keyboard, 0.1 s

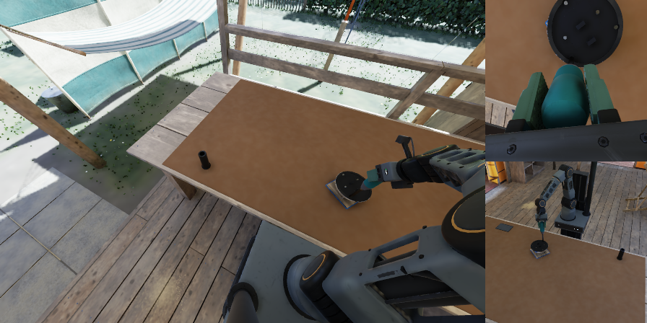R 468 496 274, -2 94 35, 100 2 1, 37. Base. Head 25 56. Camera 736, 0 83 56, 100 0 0

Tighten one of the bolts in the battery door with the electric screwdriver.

> a1 r8 w4 x10
